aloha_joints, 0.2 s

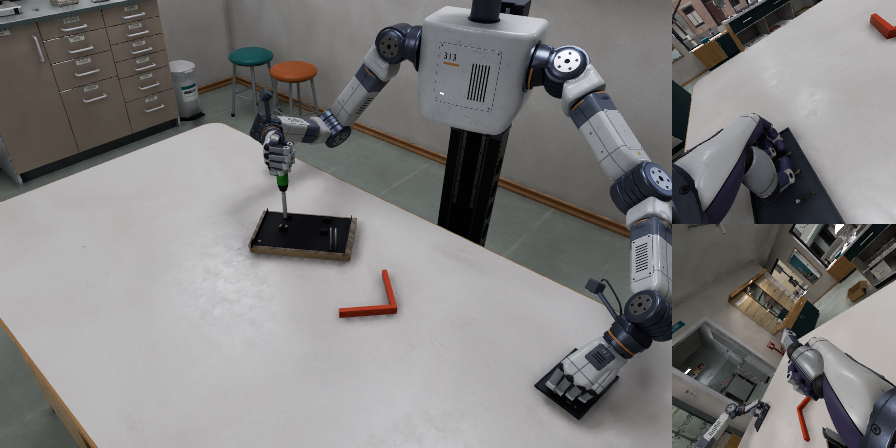R joints 6 32 13 104 109 -57 27, 525 -247 277, 3 100 3, 100 -3 3, 0, tips 54 100 78, 23 34 62, 5 30 66, -11 33 71, -28 43 75. L joints 47 46 -44 45 98 -58 -45, 629 427 3, -11 -22 -97, -90 44 0, 1, tips 17 -35 107, 19 -58 108, 7 -43 74, -10 -40 66, -21 -39 59. Torso joints 681. Base. Camera 1403 373 856, -69 -41 -59, -51 86 0
[0.816, 0.803, -0.767, 0.793, 1.714, -1.017, -0.787, 0.01, 0.017, -0.035, 0.107, 0.019, -0.058, 0.108, 0.007, -0.043, 0.074, -0.010, -0.040, 0.066, -0.021, -0.039, 0.059, 0.098, 0.559, 0.224, 1.818, 1.896, -0.997, 0.478, 0.00, 0.054, 0.100, 0.078, 0.023, 0.034, 0.062, 0.005, 0.030, 0.066, -0.011, 0.033, 0.071, -0.028, 0.043, 0.075, 0.681, 0.000, 0.000, 0.000]

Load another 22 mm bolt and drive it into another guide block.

[0.813, 0.801, -0.766, 0.789, 1.714, -1.014, -0.792, 0.01, 0.018, -0.035, 0.107, 0.019, -0.059, 0.108, 0.007, -0.044, 0.074, -0.010, -0.040, 0.066, -0.021, -0.039, 0.059, 0.098, 0.563, 0.223, 1.821, 1.893, -0.996, 0.481, 0.00, 0.054, 0.100, 0.078, 0.022, 0.035, 0.061, 0.005, 0.032, 0.061, -0.011, 0.034, 0.068, -0.028, 0.042, 0.074, 0.681, 0.000, 0.000, 0.000]
